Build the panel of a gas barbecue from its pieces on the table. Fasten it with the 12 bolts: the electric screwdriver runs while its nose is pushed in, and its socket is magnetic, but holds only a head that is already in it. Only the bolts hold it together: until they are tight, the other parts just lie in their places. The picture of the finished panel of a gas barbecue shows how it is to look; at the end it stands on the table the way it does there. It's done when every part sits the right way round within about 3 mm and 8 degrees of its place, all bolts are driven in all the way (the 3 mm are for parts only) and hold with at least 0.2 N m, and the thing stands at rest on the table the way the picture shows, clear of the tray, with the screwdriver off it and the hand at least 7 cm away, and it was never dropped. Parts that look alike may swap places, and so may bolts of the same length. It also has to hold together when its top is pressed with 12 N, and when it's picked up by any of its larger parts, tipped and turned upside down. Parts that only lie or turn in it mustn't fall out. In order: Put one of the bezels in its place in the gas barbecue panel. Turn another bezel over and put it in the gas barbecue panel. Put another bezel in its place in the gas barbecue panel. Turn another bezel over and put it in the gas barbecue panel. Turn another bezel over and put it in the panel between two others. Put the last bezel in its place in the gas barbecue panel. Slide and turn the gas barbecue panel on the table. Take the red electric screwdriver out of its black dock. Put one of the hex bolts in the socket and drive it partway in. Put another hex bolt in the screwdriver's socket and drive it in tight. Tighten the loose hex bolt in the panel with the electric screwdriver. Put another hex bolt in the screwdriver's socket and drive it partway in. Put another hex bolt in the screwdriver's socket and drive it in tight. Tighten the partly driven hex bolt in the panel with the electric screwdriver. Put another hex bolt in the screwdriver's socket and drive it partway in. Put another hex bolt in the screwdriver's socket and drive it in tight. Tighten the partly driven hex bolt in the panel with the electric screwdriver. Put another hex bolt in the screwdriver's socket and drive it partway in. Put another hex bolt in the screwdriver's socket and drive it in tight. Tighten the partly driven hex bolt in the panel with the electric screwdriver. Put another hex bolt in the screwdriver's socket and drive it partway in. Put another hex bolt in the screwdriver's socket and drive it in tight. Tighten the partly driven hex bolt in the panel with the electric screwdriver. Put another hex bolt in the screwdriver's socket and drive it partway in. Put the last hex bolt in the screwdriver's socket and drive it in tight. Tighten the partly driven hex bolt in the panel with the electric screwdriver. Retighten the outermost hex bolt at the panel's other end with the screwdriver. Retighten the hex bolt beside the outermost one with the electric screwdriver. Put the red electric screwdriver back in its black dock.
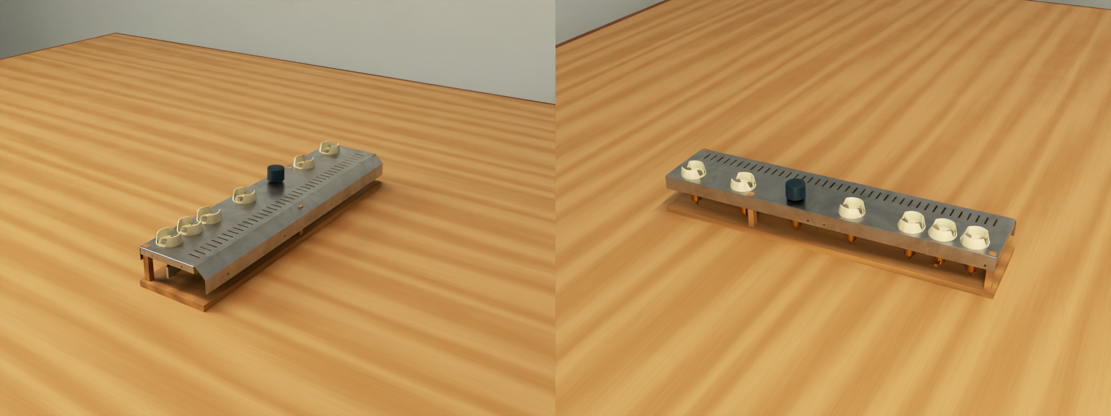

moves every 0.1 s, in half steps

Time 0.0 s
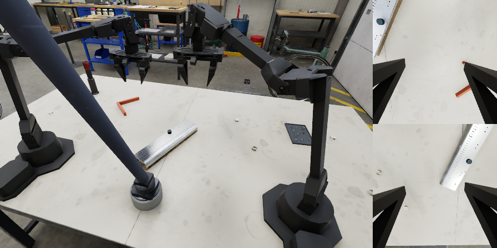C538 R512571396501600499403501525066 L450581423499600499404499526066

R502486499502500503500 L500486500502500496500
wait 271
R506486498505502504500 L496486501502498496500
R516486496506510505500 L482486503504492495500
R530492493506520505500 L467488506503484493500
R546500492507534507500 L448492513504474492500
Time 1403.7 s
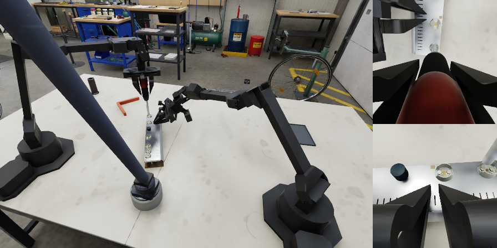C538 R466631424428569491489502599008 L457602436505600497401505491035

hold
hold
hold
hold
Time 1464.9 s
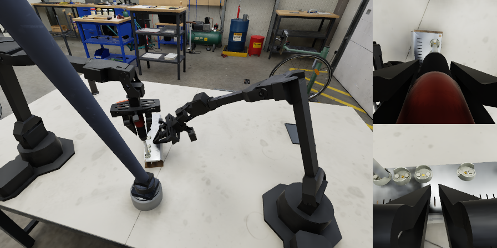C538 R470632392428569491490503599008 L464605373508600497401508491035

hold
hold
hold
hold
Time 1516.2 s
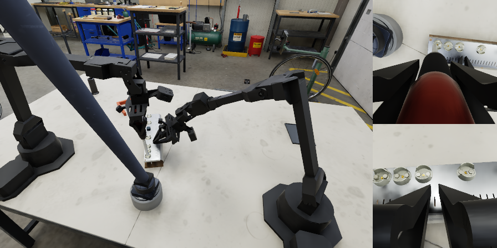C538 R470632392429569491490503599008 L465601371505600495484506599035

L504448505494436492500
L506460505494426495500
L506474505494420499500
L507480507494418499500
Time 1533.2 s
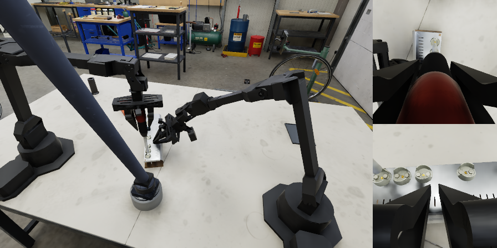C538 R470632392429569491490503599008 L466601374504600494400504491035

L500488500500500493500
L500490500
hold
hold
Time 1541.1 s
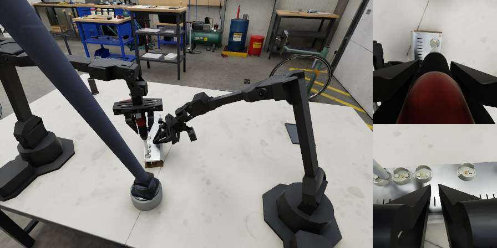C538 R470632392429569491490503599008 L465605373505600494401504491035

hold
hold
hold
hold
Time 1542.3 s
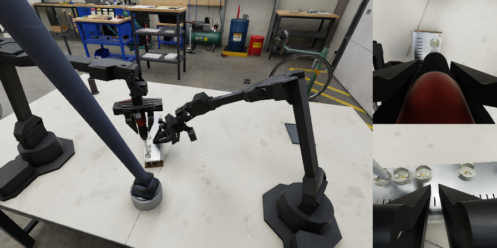C538 R470632392429569491490503599008 L465605373505600494401504491035

hold
hold
L502492499500500497500
L502500499500500500500
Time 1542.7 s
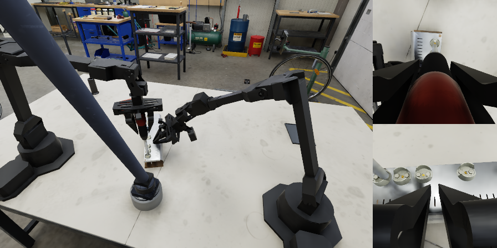C538 R470632392429569491490503599008 L465605373505600494401504491035

L499508498500500503500
L496518498499500506500
L496518498
hold
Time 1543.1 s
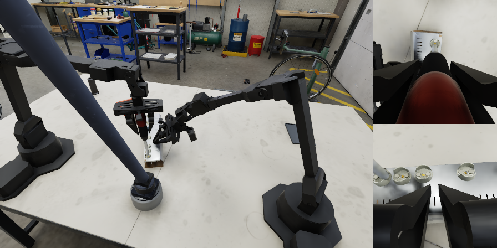C538 R470632392429569491490503599008 L466606373504600494400504491035

hold
hold
hold
hold
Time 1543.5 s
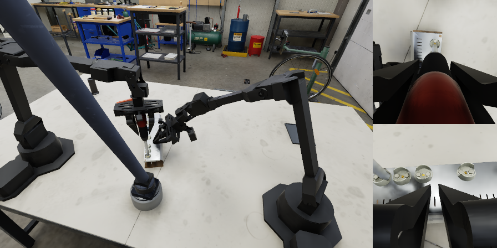C538 R470632392429569491490503599008 L466606373504600494401504491035

L494510499
L494512499501500504500
hold
hold
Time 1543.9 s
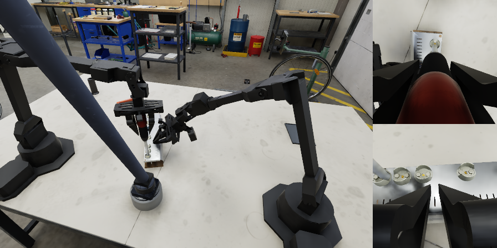C538 R470632392429569491490503599008 L466606373504600494401503490035

hold
hold
hold
L494510499501500504500
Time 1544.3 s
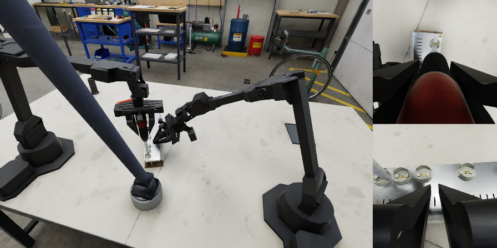C538 R470632392429569491490503599008 L466606373504600494401503490035

L497512500501496504500
hold
L497512500501496504500
hold
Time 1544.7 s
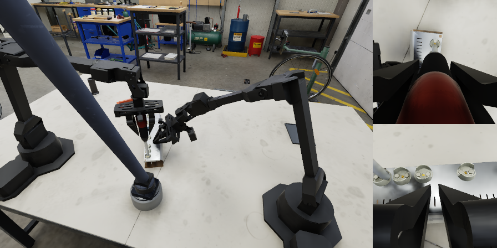C538 R470632392429569491490503599008 L466606373504600494401503488035

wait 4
L497506500501500502500
L500482500499500496500
L503460500500500490500
L503450500
L504446499
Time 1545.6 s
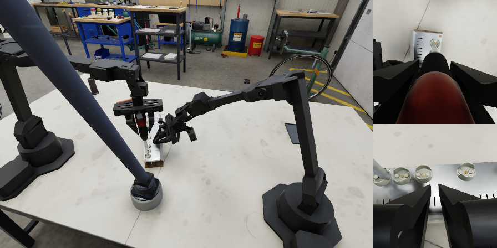C538 R470632392429569491490503599008 L466605374505600494401504488035

L504440502
L504436502
L503436500
L503440500
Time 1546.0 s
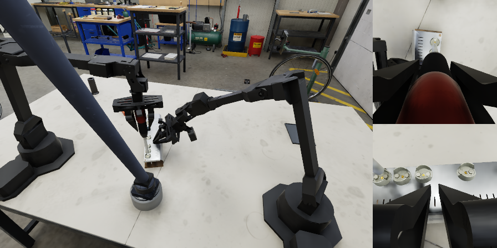C538 R470632392429569491490503599008 L466602374504600494401503488035

L503446500499500488500
hold
hold
hold
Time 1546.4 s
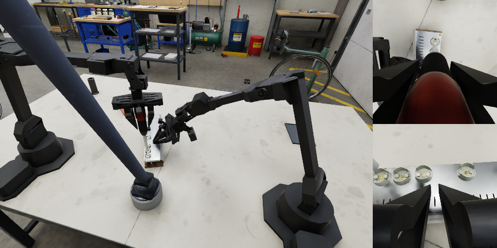C538 R470632392429569491490503599008 L466599374504600494401503488035

hold
hold
hold
hold
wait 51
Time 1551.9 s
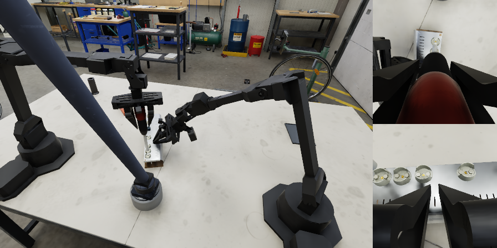C538 R470632392429569491490503599008 L466599374505600494401504488035

hold
hold
hold
hold
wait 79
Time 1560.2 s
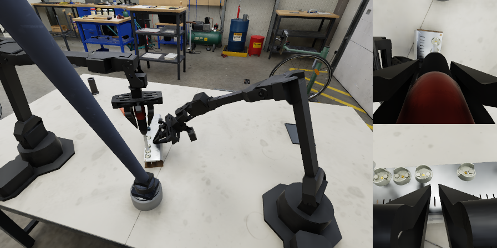C538 R470632392429569491490503599008 L466598374505600494401504488035

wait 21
R512532489497498492500
R499490498502498499500
R489454508505500506500
R489440513506500508500
R490436520 L501470502
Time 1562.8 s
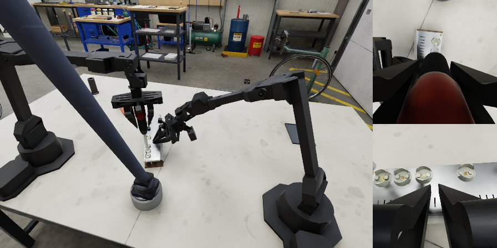C538 R470631392429570490490503599008 L466598374505600494401504488035

R489442530505500506500 L500466507
R492454543504500505500 L500460517
R493460552 L497456530501502492500
R494474556504500502500 L496454540500504490500
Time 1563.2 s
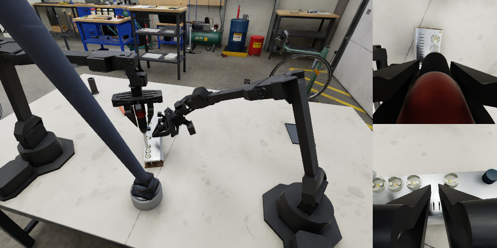C538 R469627397428569490489503599008 L465598376504600494401503489035

R492486557 L494462546500504490500
R491494553 L494470546500504490500
R490502541 L492482537
R494508529 L493490525
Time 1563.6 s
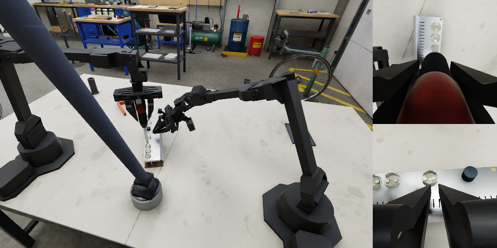C538 R469628404429570491490503599008 L464598383504600494400504491035

R494508519 L497490512
R492504513 L499486506
R491496511 L501480502
R491492511 L501476502
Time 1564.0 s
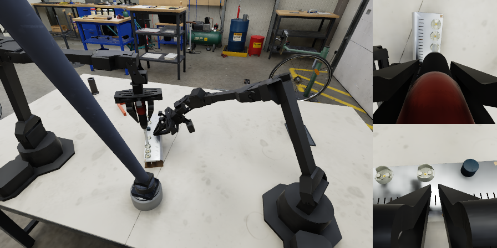C538 R469631404429570490489503599008 L464600384504600494400504491035

hold
hold
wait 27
L501476502
L500484503
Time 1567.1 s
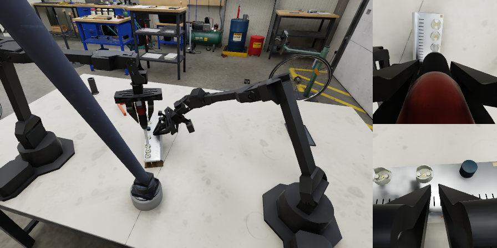C538 R468631405429569490489503599008 L464601384505600494400504491035

L500494503500498493500
L500492503
hold
hold
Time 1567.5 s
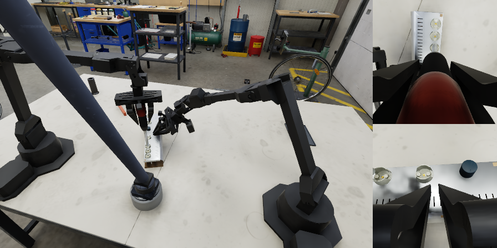C538 R468631405429569490489503599008 L464603384505600494401504491035

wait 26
L502480503
L502486503
L501490502
hold
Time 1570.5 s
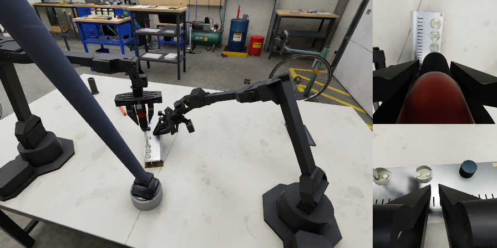C538 R468631405428569490489503599008 L464604384505600494401504491035

L501484502
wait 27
L503484500
L502490496
L504492495
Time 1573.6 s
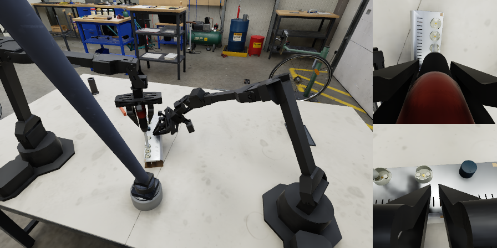C538 R468631405428569490489503599008 L464604384505600494401504490035

hold
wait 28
R497492507 L502486496
R501498504503500500500 L503492498500500497500
R502508503502500499500 L503500500500500500500
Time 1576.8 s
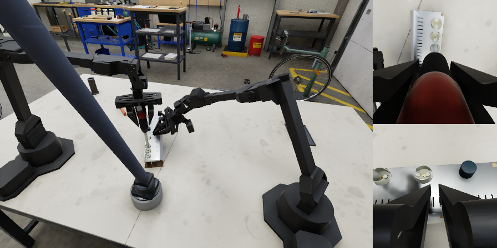C538 R468631405428569490489502599008 L464605384505600494401505490035

R506516501499500496500 L500510500500500503500
R507524500 L497518500499500506500
L497518500
R507526500
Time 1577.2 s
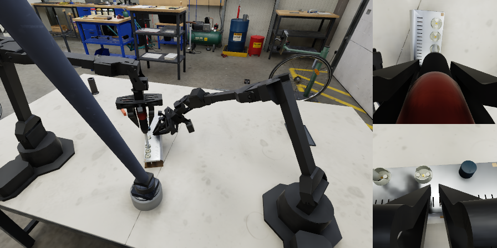C538 R468632405428569491489502599009 L464606384505600494401504489035

hold
hold
hold
L497510500501500504500
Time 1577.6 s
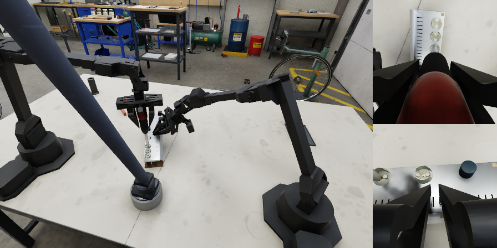C538 R468632405428569491489502599009 L464606384504600494401504489035

L498512501501496504500
hold
L498512501500496503500
hold
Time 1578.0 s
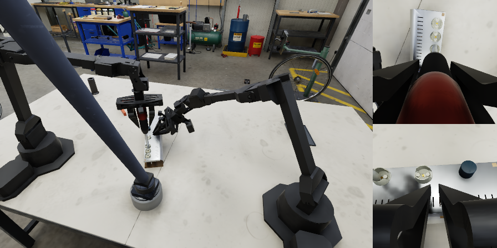C538 R468632405428569491489502599009 L464606384504600494401504487035

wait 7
L501494502500500497500
L506468501501500492500
L507454503500500490500
L507446503
L506442501
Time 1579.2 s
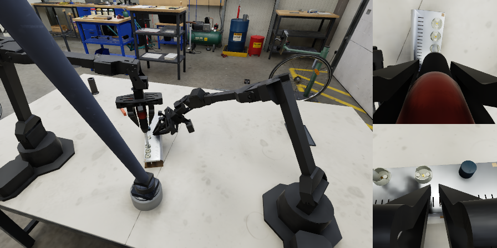C538 R468632405428569491489502599009 L464605384505600494401504487035

L506438501
L504438499
L504440499
L504444499
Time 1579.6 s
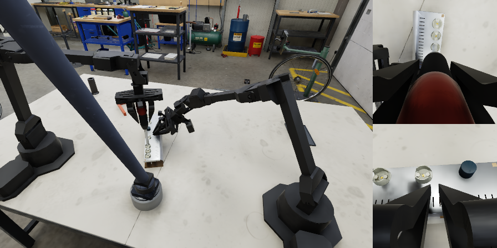C538 R468632405428569491489502599009 L465601384504600494401503488035

hold
hold
hold
L502464499
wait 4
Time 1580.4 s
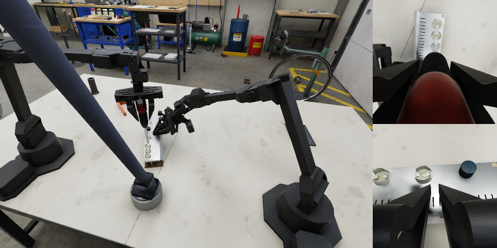C538 R468631405428569491489502599009 L465599384504600494401504487035

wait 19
R503504500500500497500 L501460502
R495466506505500504500 L499452506500498490500
R490442507507500507500 L491444514500496490500
R490434507 L478438528500492490500
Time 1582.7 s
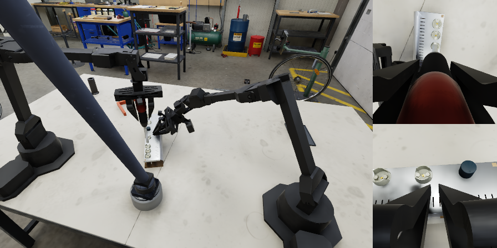C538 R468631405428569491490503599008 L464598384504600494401503487035

R496426505507498507500 L463432544500486490500
R507422500509496506500 L450428561501480492500
R524420495514490502500 L434432577501476492500
R543418488520484498500 L421438592501472492500
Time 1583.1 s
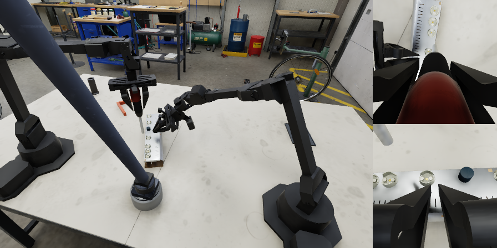C538 R469627404429570490487501599008 L458591392506600494402504479035

R565420481525474494500 L412444603503470490500
R582420473532466489500 L404452606503468490500
R599422466535460487500 L403456604504466492500
R612428464537458483500 L405460601504466492500
